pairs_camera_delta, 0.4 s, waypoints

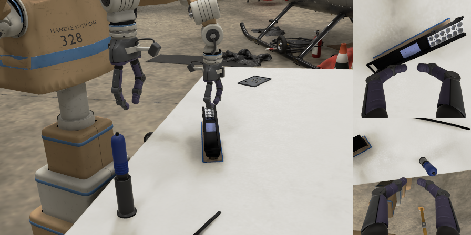R -107 -39 909, 5 92 38, -47 36 -81, 22, tips 0 -19 146, 0 19 146. L 120 -35 1267, 6 92 39, 44 -37 82, 18, tips 0 18 129, 0 -17 130. Base. Camera 558, -6 -93 -37

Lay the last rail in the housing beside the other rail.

R: position x=-1 y=+2 z=+0 rotation rx=+0.0 ry=+0.0 rz=+0.1 grip=-1 thumb thumb_x=+0 thumb_y=+0 thumb_z=-1 | L: position x=-4 y=-10 z=-3 rotation rx=-2.5 ry=-21.4 rz=-8.5 grip=+1 thumb thumb_x=+0 thumb_y=+1 thumb_z=+0 index index_x=+0 index_y=+0 index_z=+0 | base forward=+0 left=+0 turn_left=+0.0
